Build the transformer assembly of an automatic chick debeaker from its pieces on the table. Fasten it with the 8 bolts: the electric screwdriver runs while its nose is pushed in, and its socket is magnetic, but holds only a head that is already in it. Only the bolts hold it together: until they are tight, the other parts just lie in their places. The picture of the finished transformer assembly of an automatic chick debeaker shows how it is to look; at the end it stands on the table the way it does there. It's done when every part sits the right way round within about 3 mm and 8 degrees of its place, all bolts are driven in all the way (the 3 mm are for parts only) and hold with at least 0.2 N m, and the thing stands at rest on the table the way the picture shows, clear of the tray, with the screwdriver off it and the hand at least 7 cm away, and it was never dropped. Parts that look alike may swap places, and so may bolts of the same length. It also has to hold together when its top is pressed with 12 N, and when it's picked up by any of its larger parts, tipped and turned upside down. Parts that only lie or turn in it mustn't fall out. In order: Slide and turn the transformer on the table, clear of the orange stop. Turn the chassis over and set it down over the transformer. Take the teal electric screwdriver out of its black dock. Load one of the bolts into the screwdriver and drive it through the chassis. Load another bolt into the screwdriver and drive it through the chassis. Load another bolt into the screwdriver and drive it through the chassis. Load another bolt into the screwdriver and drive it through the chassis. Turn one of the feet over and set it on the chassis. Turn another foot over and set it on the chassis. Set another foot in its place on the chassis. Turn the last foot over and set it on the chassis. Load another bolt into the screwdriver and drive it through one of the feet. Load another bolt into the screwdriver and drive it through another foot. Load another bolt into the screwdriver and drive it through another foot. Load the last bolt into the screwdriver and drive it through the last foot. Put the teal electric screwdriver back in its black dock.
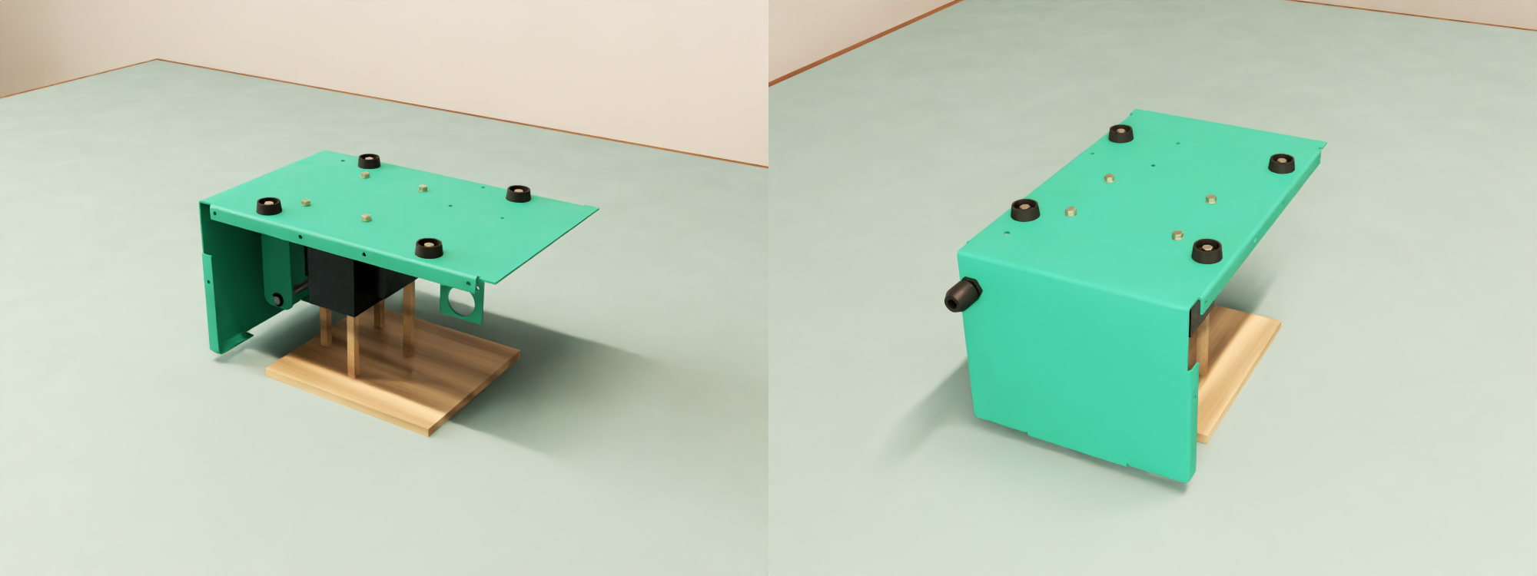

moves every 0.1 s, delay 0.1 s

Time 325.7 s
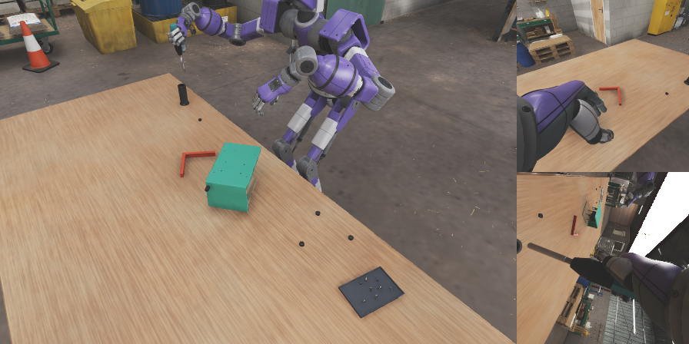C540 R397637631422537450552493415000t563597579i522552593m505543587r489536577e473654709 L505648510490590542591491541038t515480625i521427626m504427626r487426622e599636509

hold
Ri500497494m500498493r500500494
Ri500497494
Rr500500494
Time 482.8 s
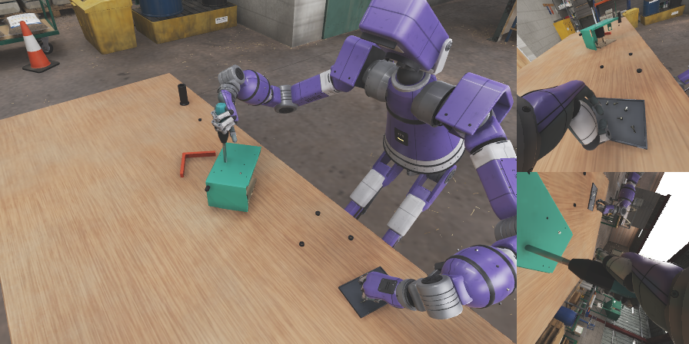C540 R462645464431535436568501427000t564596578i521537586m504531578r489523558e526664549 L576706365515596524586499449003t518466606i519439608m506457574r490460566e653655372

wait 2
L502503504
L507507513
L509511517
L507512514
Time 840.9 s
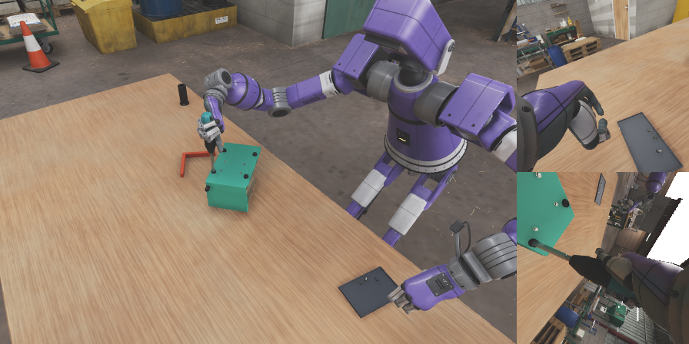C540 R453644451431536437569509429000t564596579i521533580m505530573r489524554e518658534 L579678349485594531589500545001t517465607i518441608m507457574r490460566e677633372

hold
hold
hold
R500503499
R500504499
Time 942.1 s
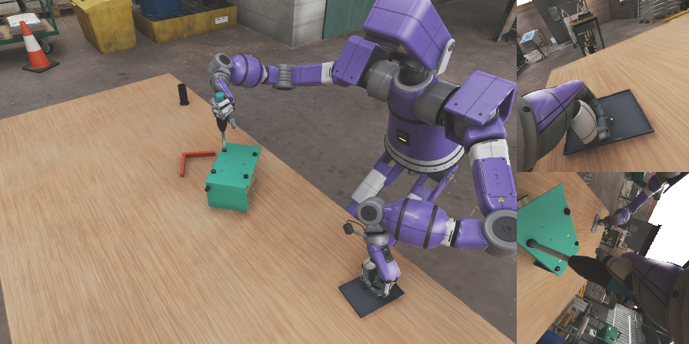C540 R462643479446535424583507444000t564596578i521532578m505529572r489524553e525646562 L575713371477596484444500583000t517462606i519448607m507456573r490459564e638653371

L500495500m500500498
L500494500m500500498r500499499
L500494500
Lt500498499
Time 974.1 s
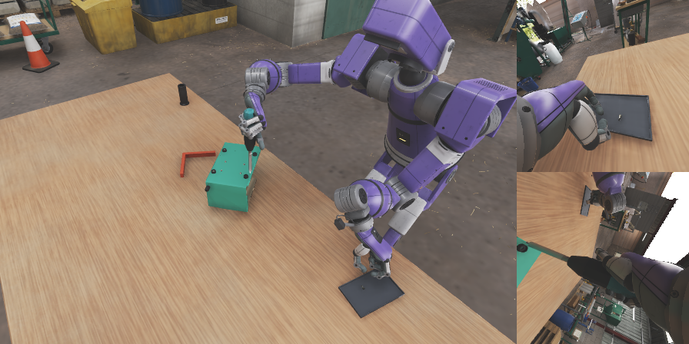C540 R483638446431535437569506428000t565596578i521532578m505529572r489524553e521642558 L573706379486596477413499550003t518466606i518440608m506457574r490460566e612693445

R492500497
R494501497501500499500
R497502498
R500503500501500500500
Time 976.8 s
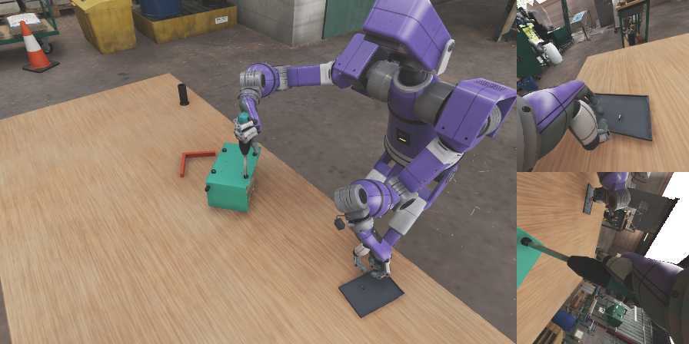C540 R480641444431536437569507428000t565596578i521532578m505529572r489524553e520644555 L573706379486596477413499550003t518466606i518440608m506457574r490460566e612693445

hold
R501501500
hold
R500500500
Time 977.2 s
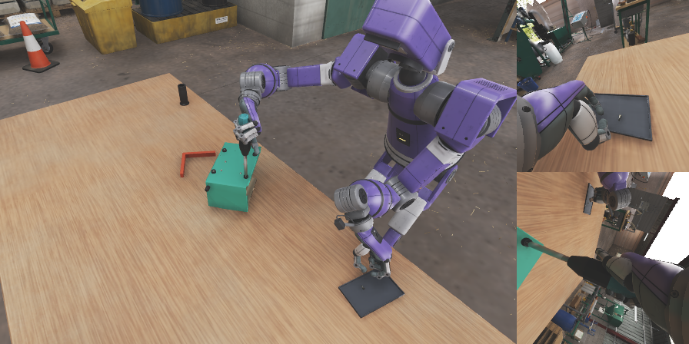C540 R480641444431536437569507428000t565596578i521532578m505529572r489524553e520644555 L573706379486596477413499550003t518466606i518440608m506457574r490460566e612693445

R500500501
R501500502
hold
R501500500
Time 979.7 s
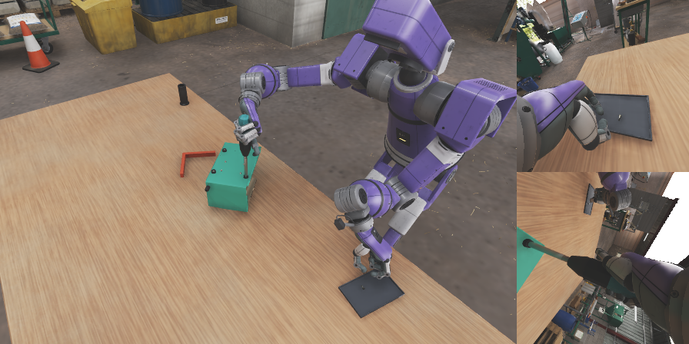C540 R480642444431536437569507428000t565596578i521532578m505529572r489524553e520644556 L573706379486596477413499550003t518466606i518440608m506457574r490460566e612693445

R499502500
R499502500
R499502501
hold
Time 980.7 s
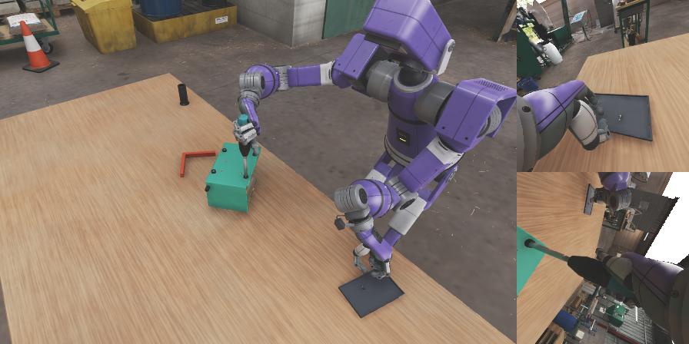C540 R480642445431536437569507428000t564596578i521532578m505529571r489524553e520644555 L574706379485596477413499550003t518466606i518440608m506457574r490460566e612693445

hold
R501501499i500500492
hold
R500501501
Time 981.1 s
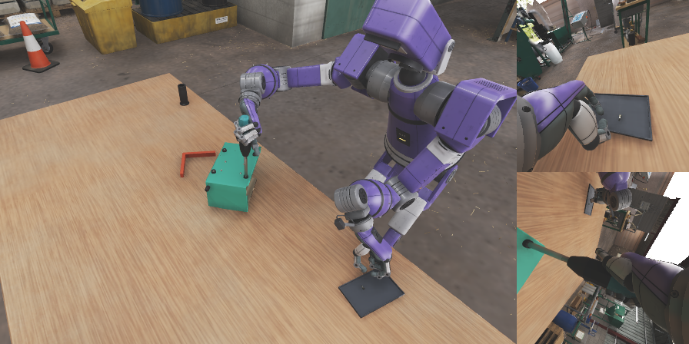C540 R480642444431536437569508428000t565596578i521531578m505529571r489524553e520645555 L574706379485596477413499550003t518466606i518440608m506457574r490460566e612693445

R499501503i501500492
hold
R500500502
hold
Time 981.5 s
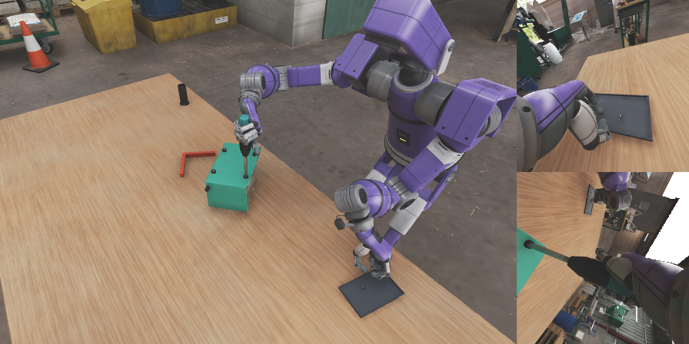C540 R480642445431536437569507428000t564596578i521531578m505529571r489524553e520644555 L574706379485596477413499550003t518466606i518440608m506457574r490460566e612693445

R500501500
R499501499
R498501498
hold
hold
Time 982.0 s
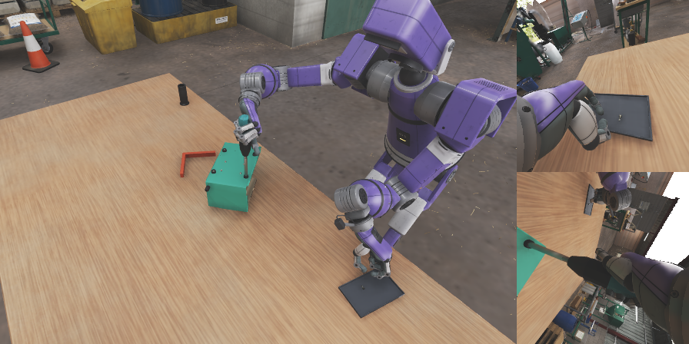C540 R480642444431537437569507428000t564596578i521531578m505529571r489524553e520645555 L574706379485596477413499550003t518466606i518440608m506457574r490460566e612693445

hold
hold
hold
hold
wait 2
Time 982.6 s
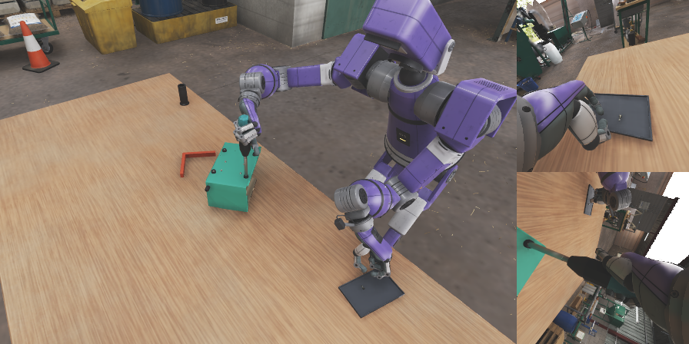C540 R480642444431537437569507428000t564596578i521531578m505529571r489524553e520645555 L574706379485596477413499550003t518466606i518440608m506457574r490460566e612693445

hold
hold
hold
hold
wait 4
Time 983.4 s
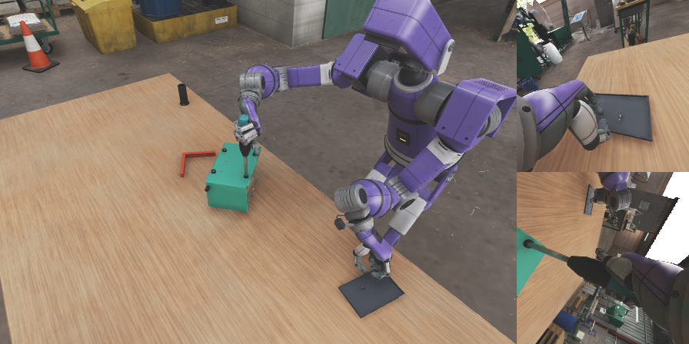C540 R480642444431537437569507428000t564596578i521531578m505529571r489524553e520645555 L574706379485596477413499550003t518466606i518440608m506457574r490460566e612693445

hold
R499500499
R498500498
hold
R498501499
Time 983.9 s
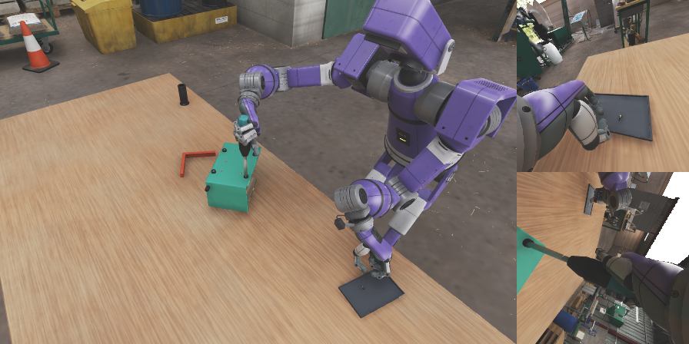C540 R479642444431537437569507428000t565596578i521531578m505529571r489524553e520645555 L574706379485596477413499550003t518466606i518440608m506457574r490460566e612693445

hold
R500500500
R503500501
R504500501
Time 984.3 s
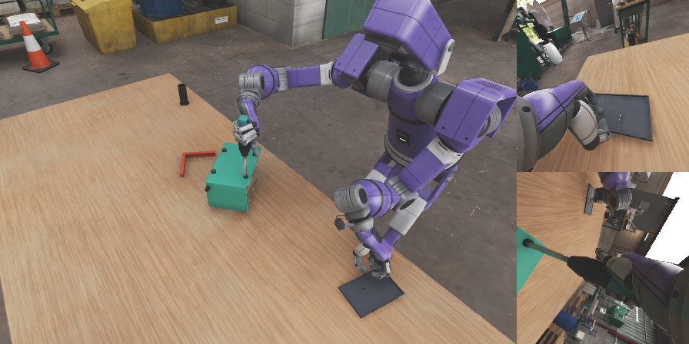C540 R479642444431537438569507428000t565596578i521531578m505529571r489524553e520645554 L574706379485596477413499550003t518466606i518440608m506457574r490460566e612693445

R503501501
R502501501
hold
R499500500
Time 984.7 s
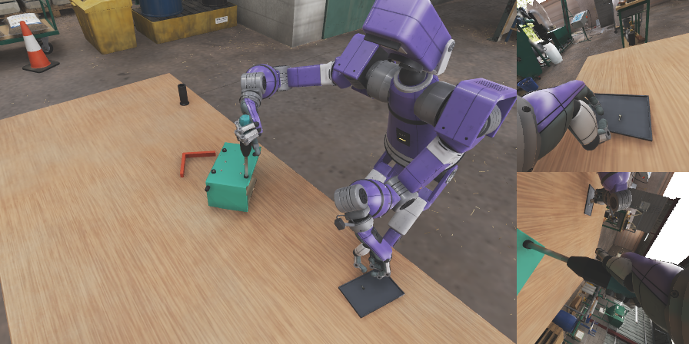C540 R481642444431536437569507428000t565596579i521531578m505529571r489524553e520644555 L574706379485596477413499550003t518466606i518440608m506457574r490460566e612693445

R497500500
R496500500
R496500500
hold
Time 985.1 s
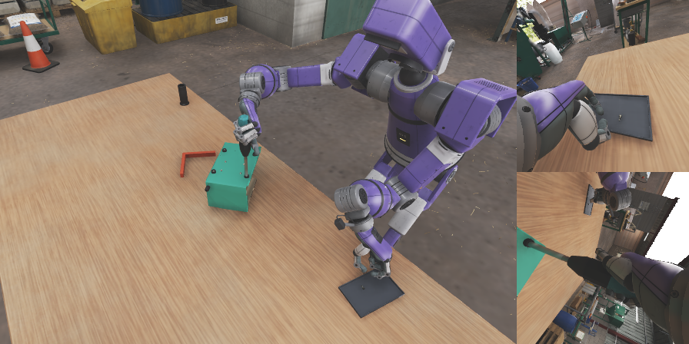C540 R480642444431537437569507428000t564596578i521531578m505529571r489524553e520645555 L574706379485596477413499550003t518466606i518440608m506457574r490460566e612693445

hold
R500500500
R501500499
R501500499
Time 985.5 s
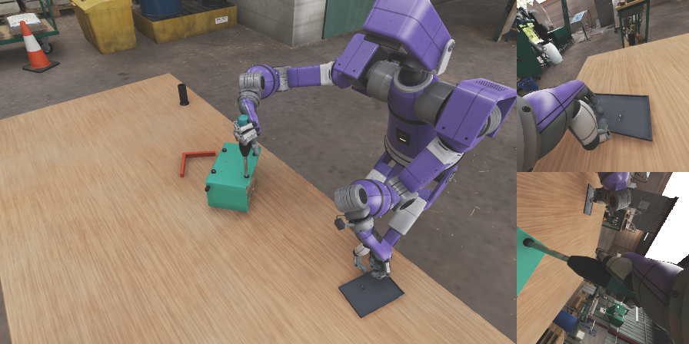C540 R480642444431537438569507428000t564596578i521531578m505529571r489524553e520645555 L574706379485596477413499550003t518466606i518440608m506457574r490460566e612693445

R501500499
hold
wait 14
R500502500
R500503500
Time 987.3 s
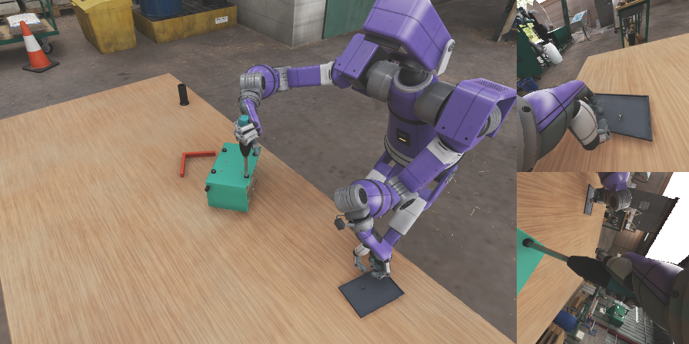C540 R480642444431537437569507428000t565596578i521531578m505529571r489524553e520645555 L574706379485596477413499550003t518466606i518440608m506457574r490460566e612693445

R499504499
R499504499
hold
R499503500
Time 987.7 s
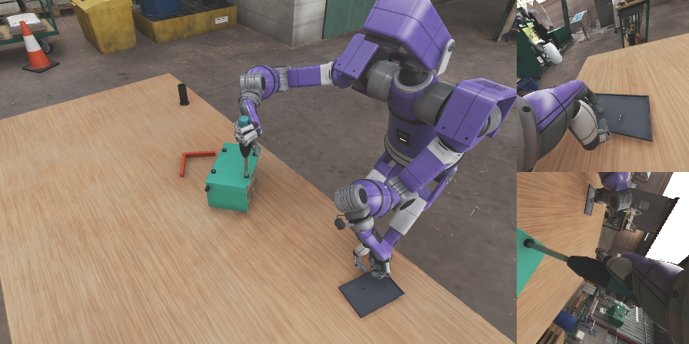C540 R480643444431537438569507428000t565596578i521531578m505529571r489524553e520645555 L574706379485596477413499550003t518466606i518440608m506457574r490460566e612693445

hold
hold
hold
R500503499
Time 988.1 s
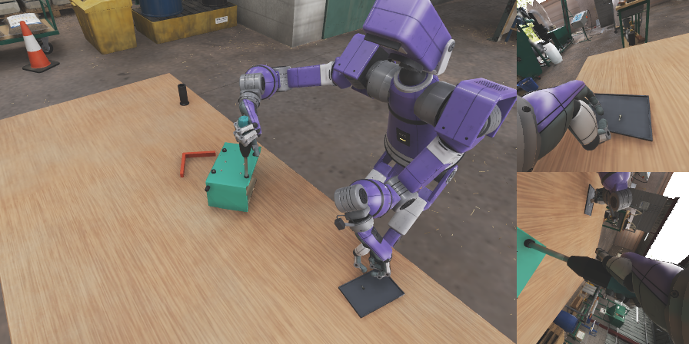C540 R480643444431537438569507428000t564596578i521531578m505529571r489524553e520645555 L574706379485596477413499550003t518466606i518440608m506457574r490460566e612693445

hold
hold
R500503500
hold
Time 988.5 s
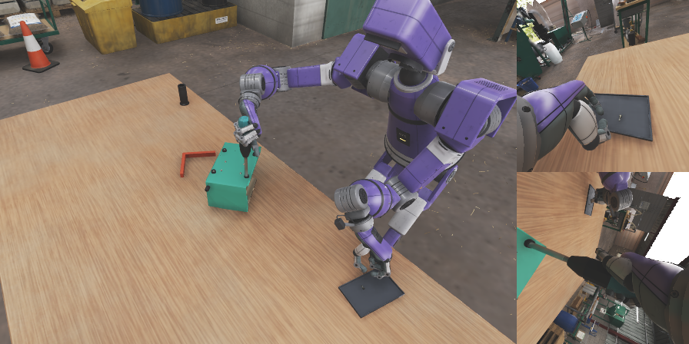C540 R480643444431537438569507428000t565596578i521531578m505529571r489524553e520645555 L574706379485596477413499550003t518466606i518440608m506457574r490460566e612693445

hold
hold
hold
hold
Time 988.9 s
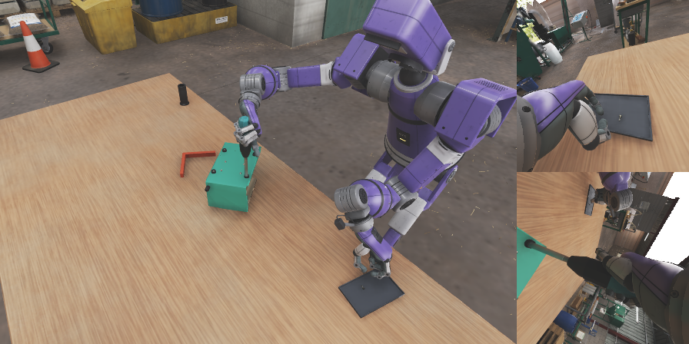C540 R480643444431537438569507428000t565596578i521531578m505529571r489524553e520645555 L574706379485596477413499550003t518466606i518440608m506457574r490460566e612693445

hold
hold
hold
hold
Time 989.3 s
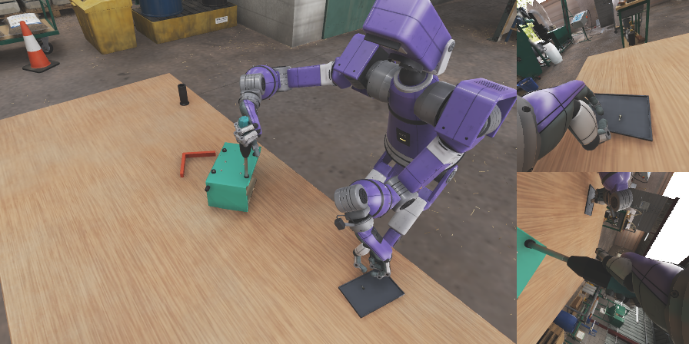C540 R480643444431537438569507428000t565596578i521531578m505529571r489524553e520645555 L574706379485596477413499550003t518466606i518440608m506457574r490460566e612693445

hold
hold
hold
hold
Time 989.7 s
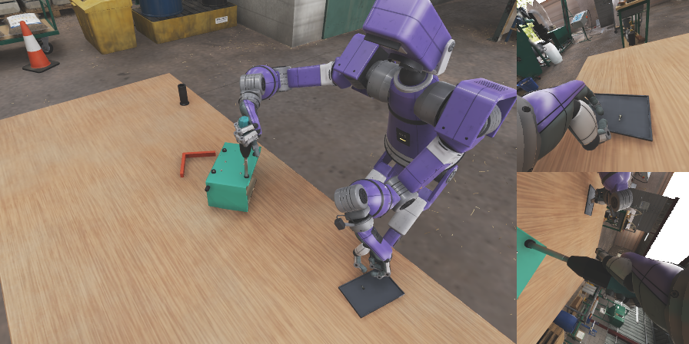C540 R480644444431537438569507428000t565596578i521531578m505529571r489524553e520645555 L574706379485596477413499550003t518466606i518440608m506457574r490460566e612693445

hold
hold
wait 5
R499503499
R499504499
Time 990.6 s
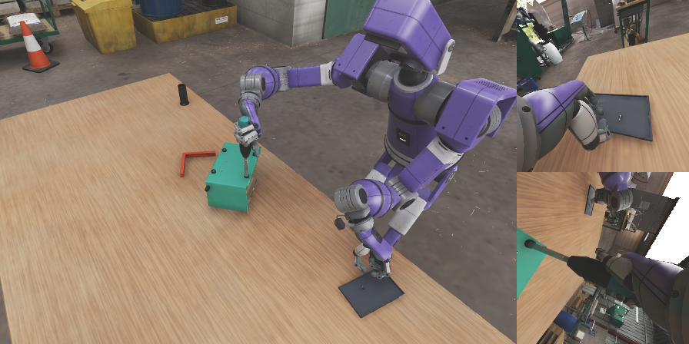C540 R480644444431537438569507428000t565596578i521531578m505529571r489524553e520645555 L574706379485596477413499550003t518466606i518440608m506457574r490460566e612693445

R500505500
R500505500
R499504499
R499504499
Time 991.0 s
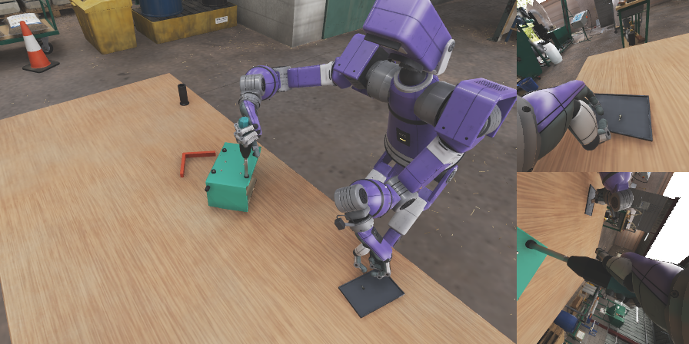C540 R480644444431537438569507428000t564596578i521531578m505529571r489524553e520645555 L574706379485596477413499550003t518466606i518440608m506457574r490460566e612693445

hold
hold
hold
hold
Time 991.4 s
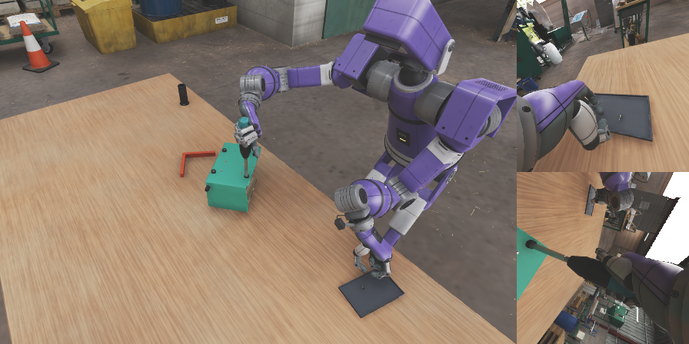C540 R480644444431537438569507428000t564596578i521531578m505529571r489524553e520645555 L574706379485596477413499550003t518466606i518440608m506457574r490460566e612693445

hold
Rm500501493
Rm500501493
hold
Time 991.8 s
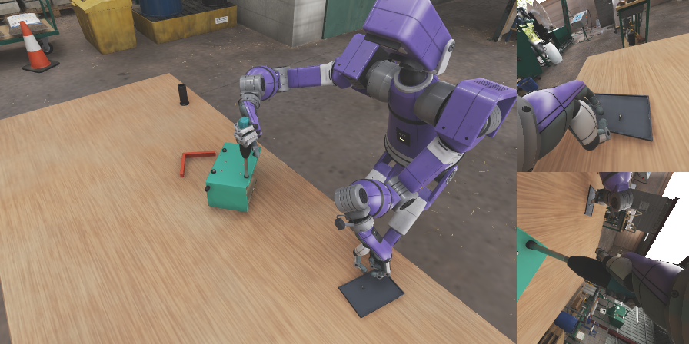C540 R480644444431537437569507428000t564596578i521531578m505528570r489524553e520645555 L574706379485596477413499550003t518466606i518440608m506457574r490460566e612693445

Rm501501493
hold
Rm501501493
R499501499
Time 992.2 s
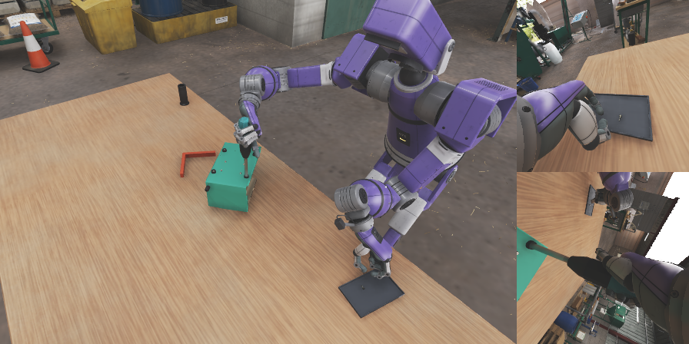C540 R480644444431537438569507428000t564596578i521531578m505528570r489524553e520645555 L574706379485596477413499550003t518466606i518440608m506457574r490460566e612693445

R499499499
R499498499m500501493
hold
R500499500
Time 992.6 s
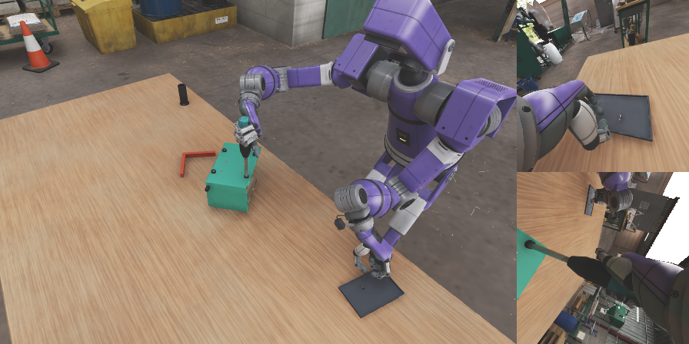C540 R480644444431537438569507428000t564596578i521531578m505528570r489524553e520645555 L574706379485596477413499550003t518466606i518440608m506457574r490460566e612693445

hold
hold
hold
hold
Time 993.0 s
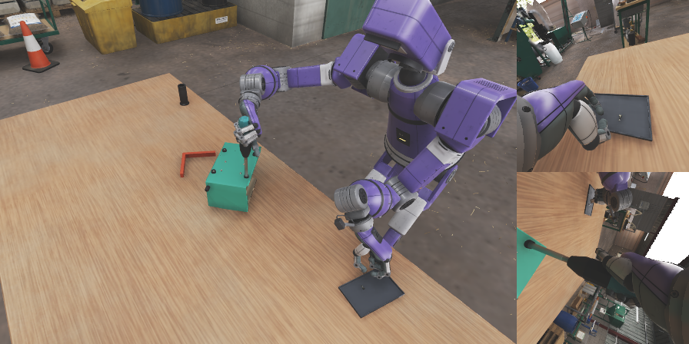C540 R480643444431537438569507428000t565596578i521531578m505528569r489524553e520645555 L574706379485596477413499550003t518466606i518440608m506457574r490460566e612693445

hold
R499500499
hold
hold
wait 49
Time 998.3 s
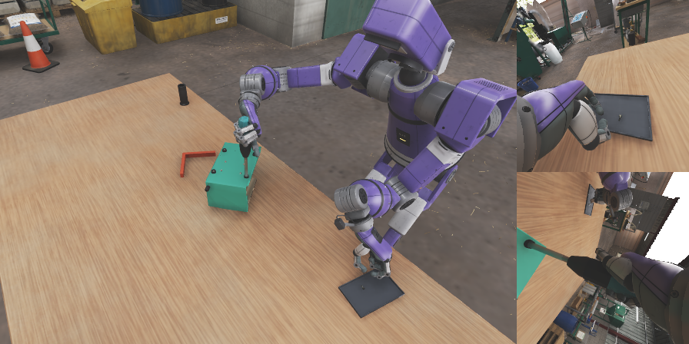C540 R480643444431537438569507428000t565596578i521531578m505528569r489524553e520645555 L574706379485596477413499550003t518466606i518440608m506457574r490460566e612693445

hold
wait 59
L498501497
L493506488e499499486
L490510482e500500476
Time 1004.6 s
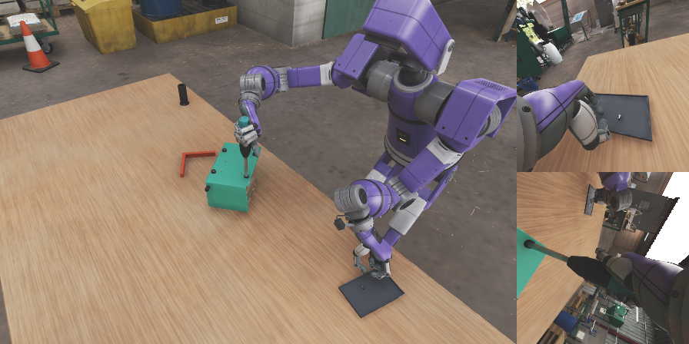C540 R480643444431537438569507428000t565596578i521531578m505528569r489524553e520645555 L573706379486596477413499550003t518466606i518440608m506457574r490460566e611693445

L492512484e503501478
L495512491e505501485
L498509496
L499505499e503501496
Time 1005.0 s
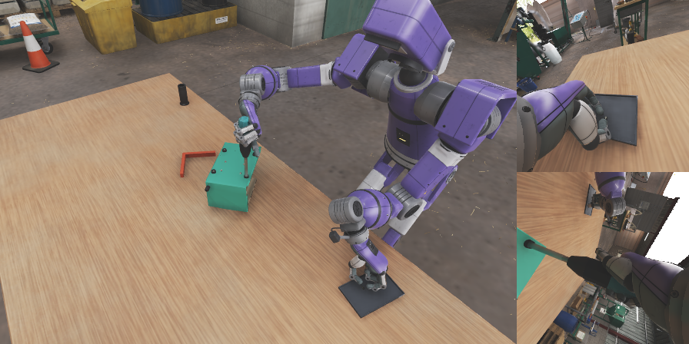C540 R480643444431537438569507428000t565596578i521531578m505528569r489524553e520645555 L570711372486596477413499550003t518466606i518440608m506457574r490460566e612693436

L500503500
L500503500
hold
hold
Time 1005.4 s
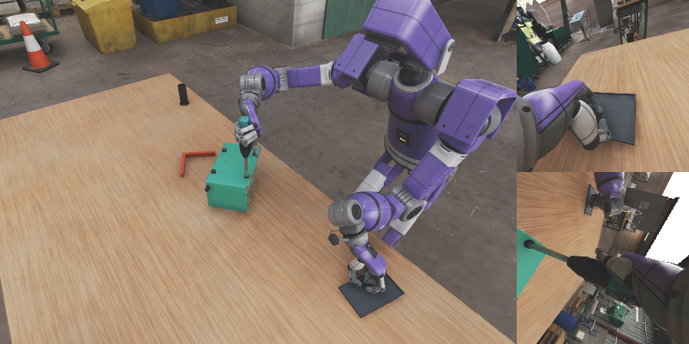C540 R480643444431537438569507428000t565596578i521531578m505528569r489524553e520645555 L570712372485596476413499550003t518466606i518440607m506457574r490460566e613693435

Li500499500
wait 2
Lt500501501
Li499499501
Lt500496501i500504501
hold
Lt500496500i501505500
Li501505500
Li501505500
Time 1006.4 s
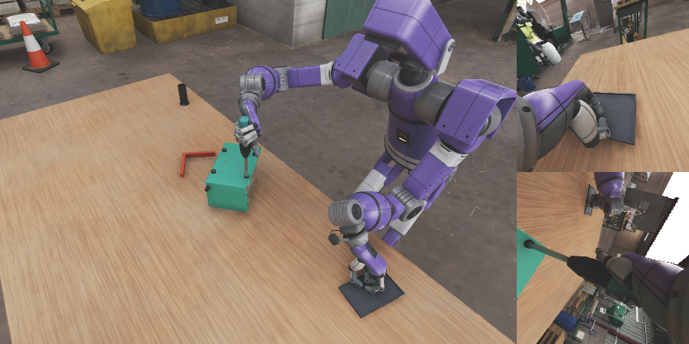C540 R480643444431537438569507428000t565596578i521531578m505528569r489524553e520645555 L570712372485596476413499550000t518462606i519443608m506457574r490460566e613693435

Lt500503500i499500500
Lm500500499r500500499
Li500499500
Lt499500500i500501500m500500498
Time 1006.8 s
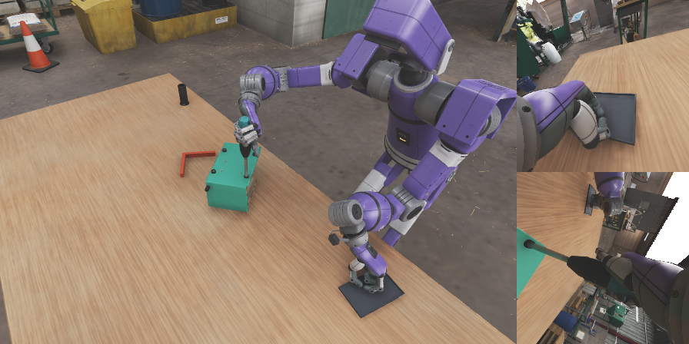C540 R480643444431537438569507428000t565596578i521531578m505528569r489524553e520645555 L570713372485596476413499550000t518463606i519446607m506457574r490460566e613693435

Lr500499499
hold
hold
hold
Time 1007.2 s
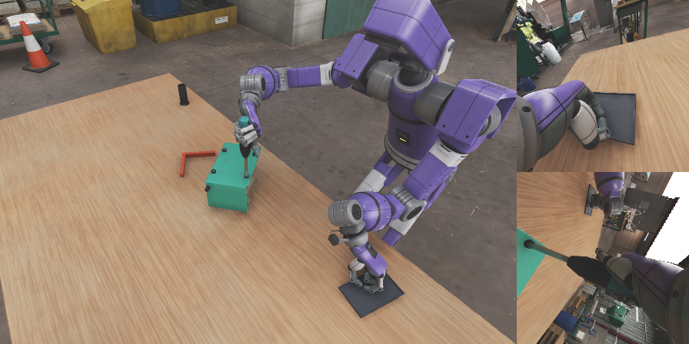C540 R480643444431537438569507428000t565596578i521531578m505528569r489524553e520645555 L570713372485596476413499550000t518463606i519447607m507457572r490459565e613693435

hold
Lt500498500i500501500m500500499r500500499
Li500502500m500500498r500500498
Lm500500497r500500497
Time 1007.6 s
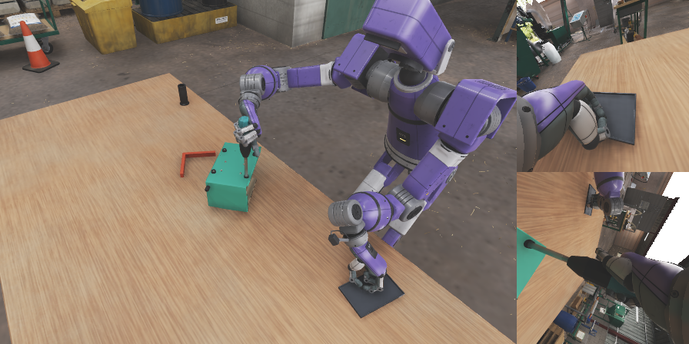C540 R480643444431537438569507428000t565596578i521531578m505528569r489524553e520645555 L570713372485596476413499550000t518463606i519447607m507457572r490459564e613693435

hold
Lt500499500m500500498
Lr500500499
Lt500498500i500501500
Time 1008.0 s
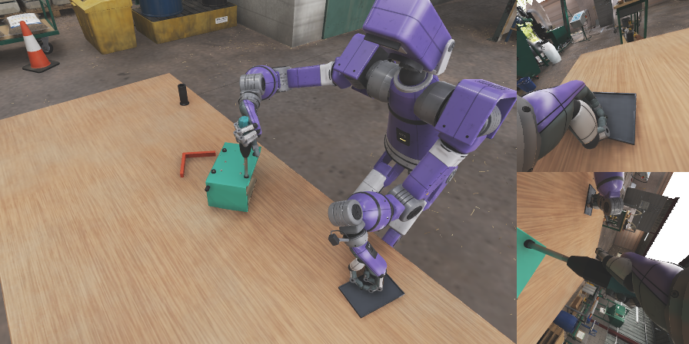C540 R480643444431537438569507428000t565596578i521531578m505528569r489524553e520645555 L570713372485596476413499550000t518462605i519448607m507457569r490459561e613693435

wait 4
Li500502499
hold
L500501500
L500500500
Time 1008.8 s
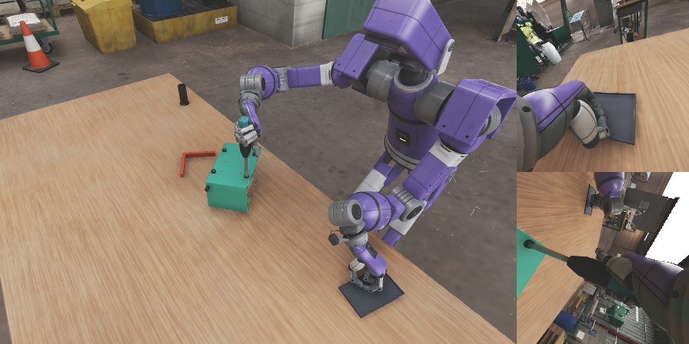C540 R480643444431537438569507428000t565596578i521531578m505528569r489524553e520645555 L570713372485596476413499550000t518461606i519448607m507457569r490459561e613693435

L500498500
L500496500
L499495500
L499495500e495498504
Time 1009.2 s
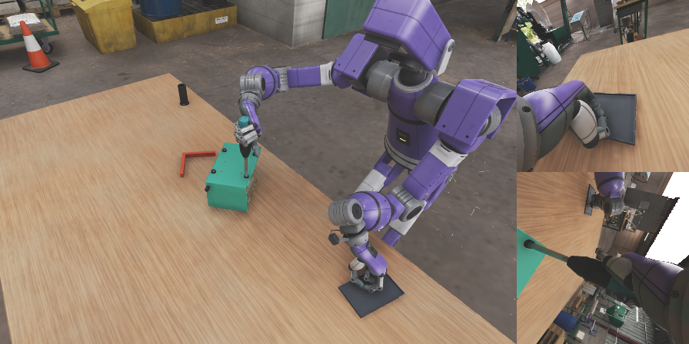C540 R480643444431537438569507428000t565596578i521531578m505528569r489524553e520645555 L570712372486596477413499550000t518461606i519448608m507457569r490459561e613693435

L500494500
hold
hold
hold
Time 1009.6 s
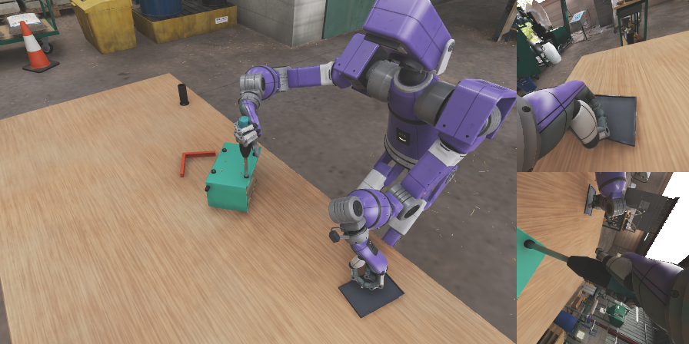C540 R480643444431537438569507428000t565596578i521531578m505528569r489524553e520645555 L570710372485596477413499550000t518461606i519448608m507457569r490459561e612692436

hold
Lt500498499
hold
hold
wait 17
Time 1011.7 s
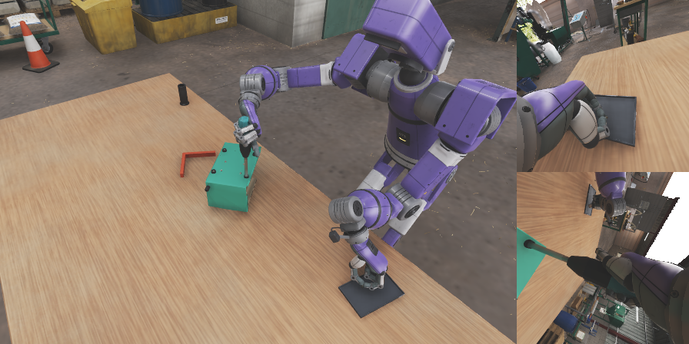C540 R480643444431537438569507428000t565596578i521531578m505528569r489524553e520645555 L570710372485596477413499550000t518461606i519448608m507457569r490459561e612692436

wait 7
R500499500 L500498500
R500496500 L499491500500503500500e497499503
R500493500 L498484500500506501500
R500489500 L497485501500511502500
